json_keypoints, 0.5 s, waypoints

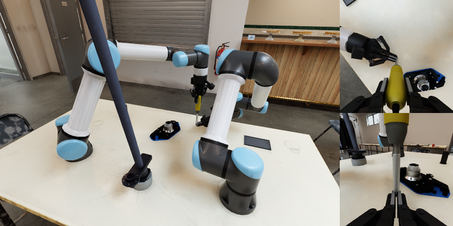R 480 -173 71, -59 79 -15, 80 60 0, 2. L 466 -153 249, 1 -2 -100, -87 50 -2, 29. Camera -506 -309 682, 83 28 -48, 33 -94 1
{"right": {"points": [551.0, -267.8, 89.5, 470.9, -179.6, 71.5, 488.6, -166.3, 71.5]}, "left": {"points": [464.3, -150.2, 369.4, 444.3, -140.4, 249.0, 486.8, -164.8, 249.9]}}

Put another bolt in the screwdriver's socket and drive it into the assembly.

{"right": {"points": [551.2, -268.0, 89.3, 471.6, -179.4, 71.4, 488.2, -166.9, 71.4]}, "left": {"points": [466.3, -150.6, 370.4, 455.1, -136.7, 250.1, 477.7, -169.2, 250.7]}}
